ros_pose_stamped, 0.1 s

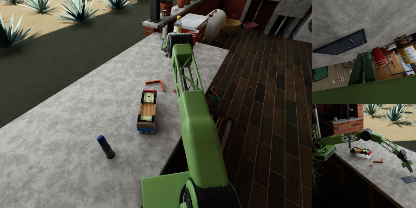R 1271 -216 61, 54 -62 -57, 81 57 15, 6. Base. Head -8 48. Camera 19 184 739, 66 -9 -74, -14 -99 0
pose: {position: {x: 1.2715, y: -0.2162, z: 0.0606}, orientation: {x: 0.441, y: 0.770, z: -0.151, w: 0.436}}
gripper: {position: 0.0058}
base: {forward: 0.0000, left: 0.0000, turn_left: 0.000}
head: {pan: -0.138, tilt: 0.838}

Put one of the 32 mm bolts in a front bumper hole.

pose: {position: {x: 1.2343, y: -0.2110, z: 0.0801}, orientation: {x: 0.438, y: 0.783, z: -0.161, w: 0.411}}
gripper: {position: 0.0000}
head: {pan: -0.136, tilt: 0.838}
